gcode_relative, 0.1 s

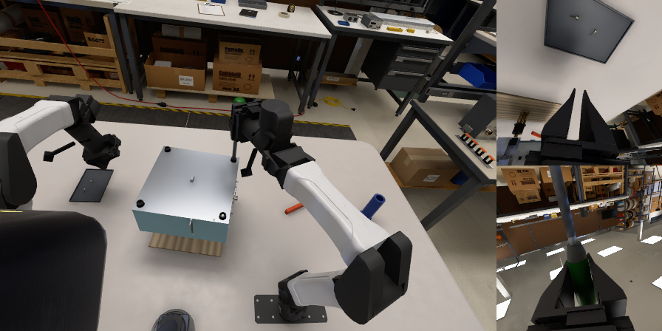R 437 -120 1092, 90 43 -9, -43 90 -1, 29. L 457 298 866, 19 -27 -94, 97 19 15, 14. Camera -126 -86 1497, 70 -11 -71, -4 -99 12

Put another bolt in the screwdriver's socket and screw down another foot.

T1 G91 G1 X0.1 Y0.1 Z-0.8 A0.0 B0.0 C0.0 S19.1
T2 G91 G1 X1.6 Y7.7 Z-8.4 A2.5 B0.8 C-2.9 S14.4
